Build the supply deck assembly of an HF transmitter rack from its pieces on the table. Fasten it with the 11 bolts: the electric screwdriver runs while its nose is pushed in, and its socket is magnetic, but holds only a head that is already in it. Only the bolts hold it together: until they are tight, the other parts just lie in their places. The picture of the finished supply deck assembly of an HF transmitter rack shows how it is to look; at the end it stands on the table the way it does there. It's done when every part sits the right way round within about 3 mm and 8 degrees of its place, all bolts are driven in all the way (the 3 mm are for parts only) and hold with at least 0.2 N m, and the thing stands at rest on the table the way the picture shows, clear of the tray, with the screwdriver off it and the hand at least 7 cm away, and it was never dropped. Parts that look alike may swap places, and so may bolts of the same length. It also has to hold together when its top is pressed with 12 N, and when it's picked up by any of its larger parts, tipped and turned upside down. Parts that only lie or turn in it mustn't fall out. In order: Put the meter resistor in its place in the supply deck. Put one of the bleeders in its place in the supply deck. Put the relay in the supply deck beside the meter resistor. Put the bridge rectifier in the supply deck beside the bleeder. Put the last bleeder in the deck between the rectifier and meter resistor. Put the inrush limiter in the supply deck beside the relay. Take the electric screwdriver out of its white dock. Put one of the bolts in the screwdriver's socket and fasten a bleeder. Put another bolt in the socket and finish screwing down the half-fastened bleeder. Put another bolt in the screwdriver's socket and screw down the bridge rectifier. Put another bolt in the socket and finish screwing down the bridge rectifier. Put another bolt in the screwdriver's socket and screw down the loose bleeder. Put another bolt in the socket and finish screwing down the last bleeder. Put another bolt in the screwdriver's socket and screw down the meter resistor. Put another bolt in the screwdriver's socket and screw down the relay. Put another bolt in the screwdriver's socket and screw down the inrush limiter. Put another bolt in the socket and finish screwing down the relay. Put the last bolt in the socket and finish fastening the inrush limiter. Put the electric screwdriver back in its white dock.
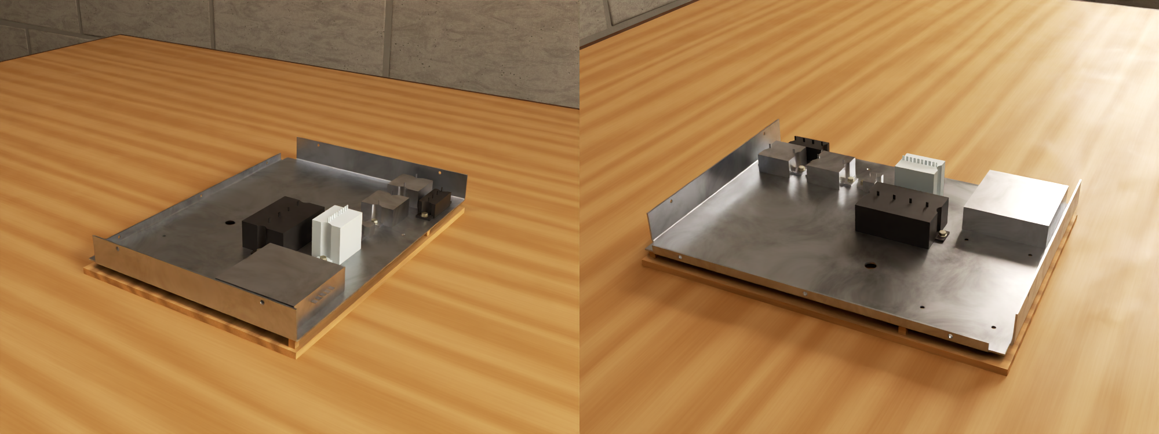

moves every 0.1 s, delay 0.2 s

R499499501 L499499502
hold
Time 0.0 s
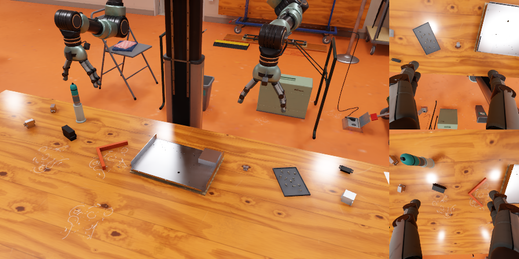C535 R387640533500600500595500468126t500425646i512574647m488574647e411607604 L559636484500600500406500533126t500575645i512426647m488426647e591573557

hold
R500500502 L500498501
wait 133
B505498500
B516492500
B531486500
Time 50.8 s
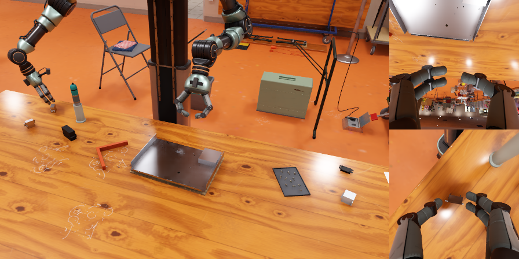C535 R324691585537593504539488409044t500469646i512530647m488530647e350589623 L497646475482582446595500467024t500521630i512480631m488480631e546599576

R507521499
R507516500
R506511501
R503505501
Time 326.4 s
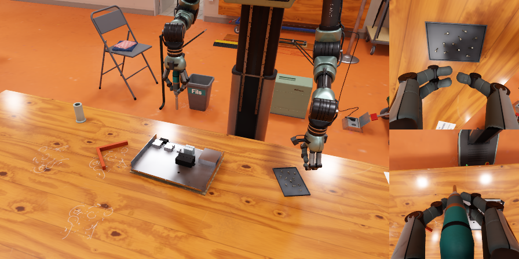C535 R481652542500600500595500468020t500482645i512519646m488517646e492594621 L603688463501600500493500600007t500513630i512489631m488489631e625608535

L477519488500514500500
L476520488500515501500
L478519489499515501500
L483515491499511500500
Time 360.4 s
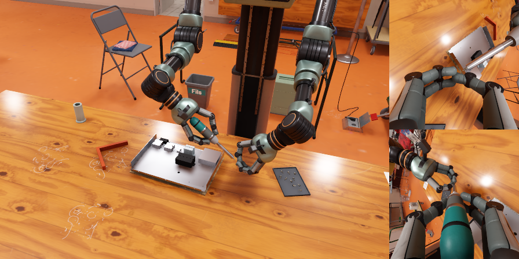C535 R513647451573564476431566470019t500482645i512519646m488517646e494600541 L536669441439576522464449578000t500505629i512496630m488496631e598597499

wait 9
R498499504501501501500 L503500503498501499500t500500499m500500499
R492500511504503503500 L508504506496503498500t500503500i500497500m500498500
R484502521506504506500 L514509511493506496500t500506500i500494500m500494500
R476504529508506509500 L522512516490509493500t500507500i500493500m500493500
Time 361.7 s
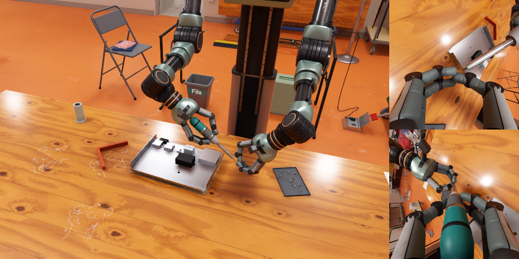C535 R512647451572565476430566472019t500482645i512519646m488517646e494601542 L537669441440577521465451580000t500505629i512496630m488496631e599598501

R472506535510508511500 L527515520488512491500t500505500
R470507539511509511500 L530517521486514490500
R468508540512509512500 L532519521486515489500
R467508540511509513500 L532520521486516488500
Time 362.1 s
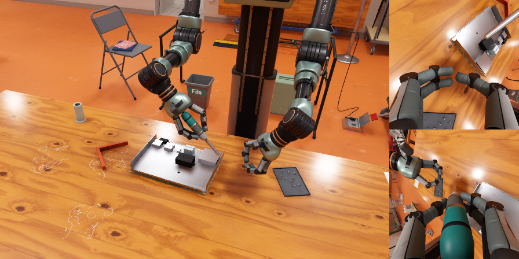C535 R503650462562575478421560485019t500482645i512519646m488517646e493604550 L545674447449584517471464589005t500512629i512490630m488490631e602602509

R468507539510509513500 L531520521487516488500
R467508539510509513500 L532520522488517488500
R467508540510509513500 L533520523488518487500
R468508540510509514500 L532519523489518487500
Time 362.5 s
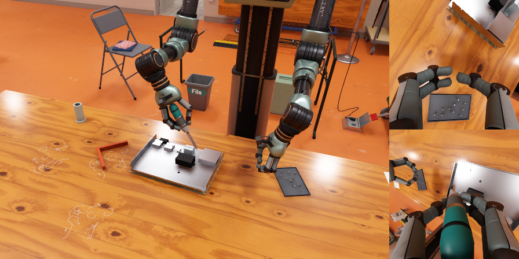C535 R489654479544588483411545505019t500482645i512519646m488517646e489606564 L559683455467594509489487599007t500513629i512489630m488489631e605607522

R469507539509509514500 L532519522490518487500
R469507538508508514500 L532520520491519487500
R469508537507508514500 L530519519492518488500
R470508535506508513500 L526517517493516489500
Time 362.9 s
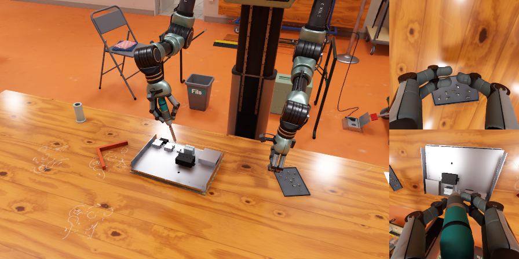C535 R472658498521597493406523525019t500482645i512519646m488517646e483606579 L575693465489599498518504598007t500513629i512489630m488489631e608608538

R475507530505506511500 L521513514494512491500
R483507521503504508500 L515509510496509494500
R491507513502503505500 L510506507498506496500
R497507506 L508504504499504497500
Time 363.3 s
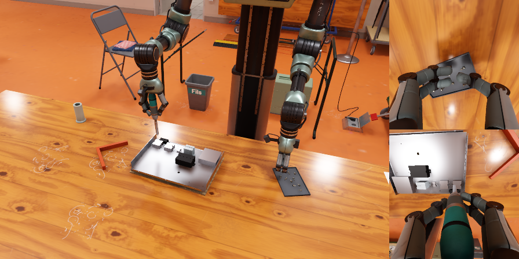C535 R460662512504600500406504535019t500482645i512519646m488517646e480604589 L586700471502599490540509591007t500513629i512489630m488489631e610608546

R500506502 L506503503499503498500
hold
R501499500500500501500
hold
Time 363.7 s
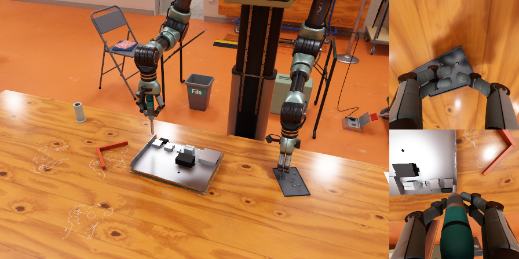C535 R458665514501600501407500537019t500482645i512519646m488517646e480604589 L588702473505599488546508589007t500513629i512489630m488489631e611608547

hold
hold
hold
hold
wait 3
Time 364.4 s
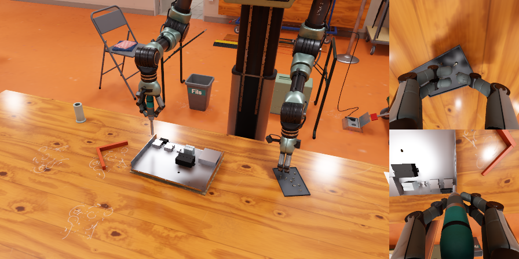C535 R458665514500600501407500537019t500482645i512519646m488517646e481605589 L588702473505599488546509588007t500513629i512489630m488489631e611608547

hold
hold
hold
hold
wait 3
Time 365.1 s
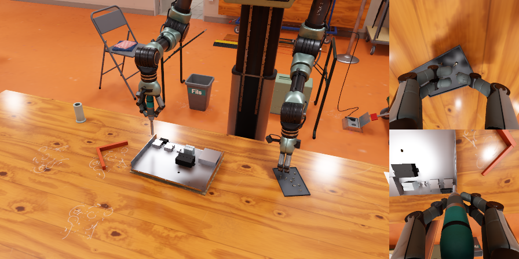C535 R458665514500600501407500537019t500482645i512519646m488517646e481605589 L588702473505599488546509588007t500513629i512489630m488489631e611608547

hold
hold
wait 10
R501502501
R500511500
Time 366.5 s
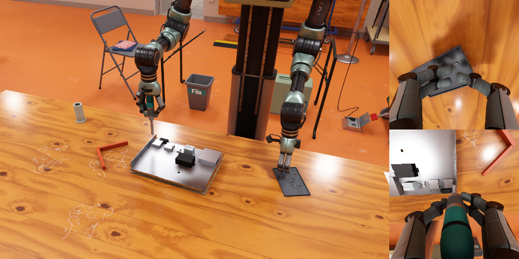C535 R458665514500600501407500537019t500482645i512519646m488517646e481605589 L588702473505599488546509588007t500513629i512489630m488489631e611608547

R500516499
R500515499m500484494
R501509500
hold
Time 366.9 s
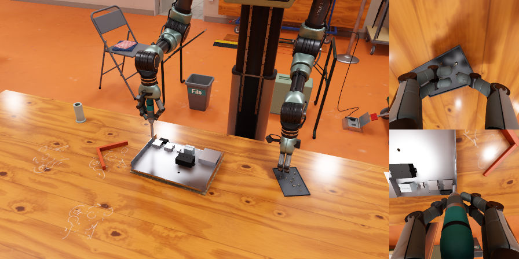C535 R458670513500600501407500537019t500482645i512519646m488517646e482605588 L588702473505599488546509588007t500513629i512489630m488489631e611608547

R501499501
hold
hold
hold
